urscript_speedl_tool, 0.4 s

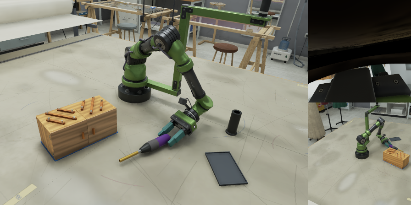R 83 568 699, -71 42 -57, 62 0 -78, 47. Camera 1348, 3 51 86, 100 -6 0

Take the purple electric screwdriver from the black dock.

speedl(in_tool([0.001, 0.000, 0.000, 0.00, 0.00, 0.00]), a=5)
rq_move(141)
